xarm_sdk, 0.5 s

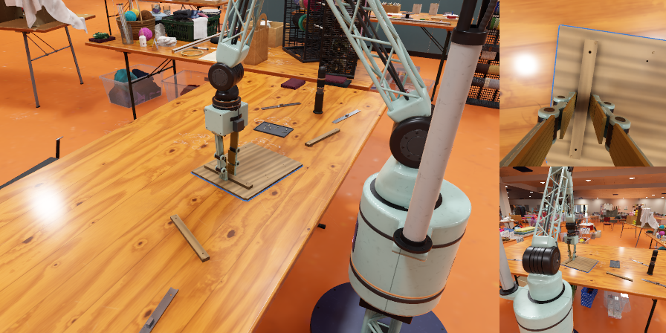R 590 51 33, 1 0 -100, -25 -97 0, 33. Base. Camera -5 1058 728, 39 -77 -50, -89 -46 1
arm.set_servo_cartesian([589.7, 50.8, 32.7, -179.8, -0.4, -14.4])
arm.set_gripper_position(158)
base.move(0.0, 0.0, 0.0)

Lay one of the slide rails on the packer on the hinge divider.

arm.set_servo_cartesian([588.8, 51.3, 60.7, -179.8, -0.4, -14.3])
arm.set_gripper_position(164)
